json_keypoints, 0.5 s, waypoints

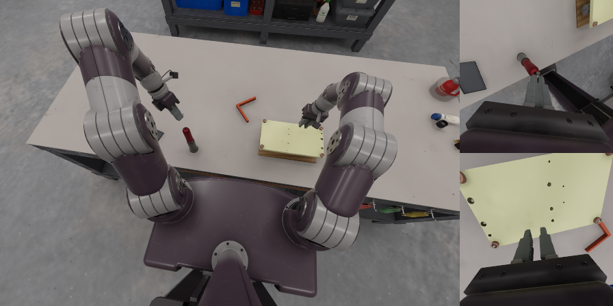R 536 -262 156, 1 14 -99, 0 99 14, 18. L 407 288 282, -11 -32 -94, -49 -81 33, 2. Base. Camera 2 10 930, 39 6 -92, 16 -99 0
{"right": {"points": [534.8, -279.2, 274.5, 536.5, -280.6, 153.1, 536.3, -243.1, 158.6]}, "left": {"points": [420.2, 327.0, 394.5, 401.4, 279.7, 285.3, 411.9, 297.1, 278.0]}, "base": [0.0, 0.0, 0.000]}

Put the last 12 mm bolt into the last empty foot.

{"right": {"points": [489.6, -176.6, 279.8, 490.0, -149.5, 161.6, 489.8, -116.9, 174.2]}, "left": {"points": [426.3, 236.1, 374.7, 410.0, 179.2, 269.8, 426.7, 188.6, 264.0]}}
